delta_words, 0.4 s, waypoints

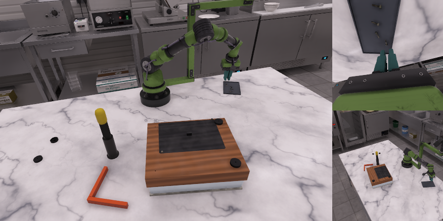R 338 545 1076, -2 97 22, -100 -1 -5, 10. Camera 592, -3 58 81, 100 5 0

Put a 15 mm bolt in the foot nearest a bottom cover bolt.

R right 1 down 16 tipaway 0
